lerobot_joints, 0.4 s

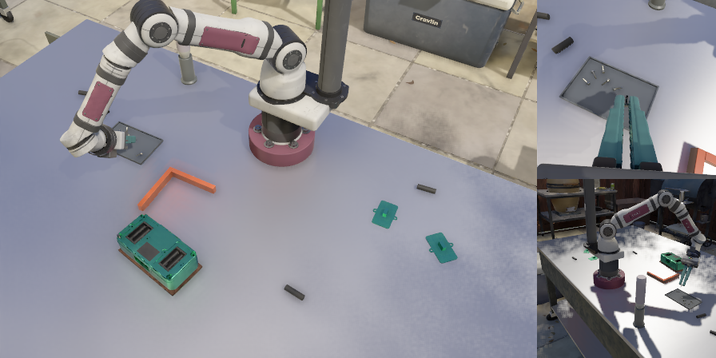R joints 32 55 87 -61 86 -58, 232 -304 61, -65 -26 -71, -39 92 2, 6. Camera 783 442 936, -54 -34 -77, -52 86 -1
{"j1.pos": 31.5, "j2.pos": 55.3, "j3.pos": 87.0, "j4.pos": -61.4, "j5.pos": 86.0, "j6.pos": -57.6, "grip.pos": 8}

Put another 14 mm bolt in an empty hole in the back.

{"j1.pos": 33.0, "j2.pos": 40.0, "j3.pos": 95.2, "j4.pos": -37.7, "j5.pos": 73.2, "j6.pos": -70.3, "grip.pos": 5}
